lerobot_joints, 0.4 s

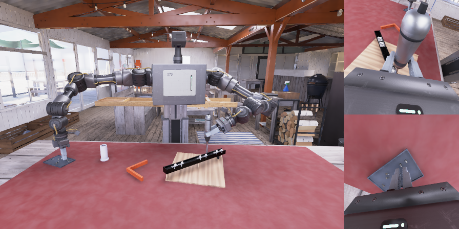R joints 66 87 -100 82 -56 3 138, 300 -693 29, 0 0 -100, 79 61 0, 7. L joints 44 50 -52 118 -54 14 -128, 410 113 182, -8 -88 -48, -100 9 0, 35. Torso joints 743. Base. Camera 1359 -188 527, -96 11 -24, 11 99 0
{"right_j1.pos": 66.0, "right_j2.pos": 87.3, "right_j3.pos": -100.3, "right_j4.pos": 82.2, "right_j5.pos": -56.0, "right_j6.pos": 3.4, "right_j7.pos": 138.1, "right_grip.pos": 7, "left_j1.pos": 43.7, "left_j2.pos": 49.5, "left_j3.pos": -52.1, "left_j4.pos": 118.4, "left_j5.pos": -54.3, "left_j6.pos": 13.7, "left_j7.pos": -128.1, "left_grip.pos": 32, "t1.pos": 743.1, "forward.pos": 0.0, "left.pos": 0.0, "turn_left.pos": 0.0}

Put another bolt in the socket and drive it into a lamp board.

{"right_j1.pos": 64.9, "right_j2.pos": 86.5, "right_j3.pos": -100.9, "right_j4.pos": 81.5, "right_j5.pos": -54.3, "right_j6.pos": 3.6, "right_j7.pos": 138.4, "right_grip.pos": 8, "left_j1.pos": 43.7, "left_j2.pos": 49.6, "left_j3.pos": -52.0, "left_j4.pos": 118.5, "left_j5.pos": -54.2, "left_j6.pos": 13.8, "left_j7.pos": -128.1, "left_grip.pos": 0, "t1.pos": 743.2, "forward.pos": 0.1, "left.pos": 0.1, "turn_left.pos": 0.0}
